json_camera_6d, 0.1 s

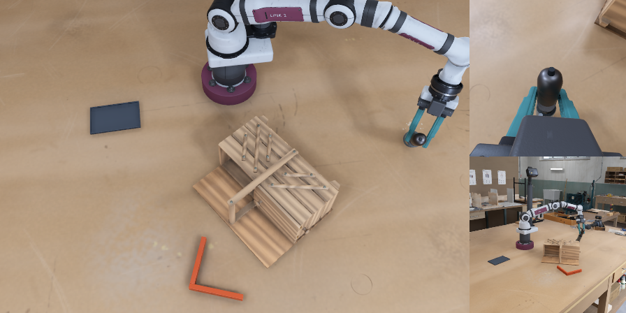R 467 -43 1123, -15 76 63, -90 -37 24, 33. Camera 1090, -1 -49 -87
{"arm": {"position": [0.467, -0.043, 1.123], "rotation": [-0.415, 0.534, -0.737, -0.898, -0.371, 0.236], "gripper": 0.033}}

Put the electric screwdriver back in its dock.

{"arm": {"position": [0.481, -0.060, 1.124], "rotation": [-0.309, 0.475, -0.824, -0.940, -0.281, 0.192], "gripper": 0.000}}
